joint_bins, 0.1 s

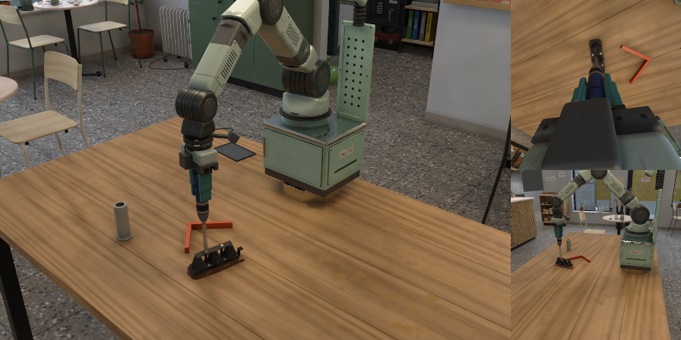R joints -10 40 1 91 0 48 23, 529 71 232, 2 1 -100, -21 -98 -1, 31. Camera 1294 986 883, -65 -62 -45, -69 73 -1

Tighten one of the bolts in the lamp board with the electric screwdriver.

128 128 128 128 128 128 128 0
